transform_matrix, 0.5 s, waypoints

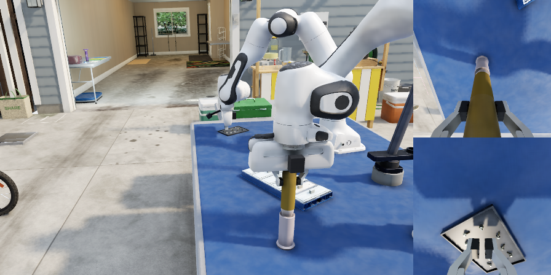R 515 -652 793, 0 -1 -100, -3 -100 1, 7. L 473 329 951, 0 0 -100, -100 0 0, 35. Camera 710 1047 1322, -5 -94 -33, -100 6 -3
right matrix: 1.000 -0.031 0.000 0.515 -0.031 -0.999 -0.007 -0.652 0.001 0.007 -1.000 0.793; gripper: 0.007
left matrix: 0.004 -1.000 0.002 0.473 -1.000 -0.004 -0.005 0.329 0.005 -0.002 -1.000 0.951; gripper: 0.035

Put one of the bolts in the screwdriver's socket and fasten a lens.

right matrix: 0.999 -0.050 0.000 0.516 -0.050 -0.999 0.002 -0.652 0.000 -0.002 -1.000 0.775; gripper: 0.009
left matrix: 0.004 -1.000 0.001 0.473 -1.000 -0.004 -0.004 0.328 0.004 -0.001 -1.000 0.951; gripper: 0.032
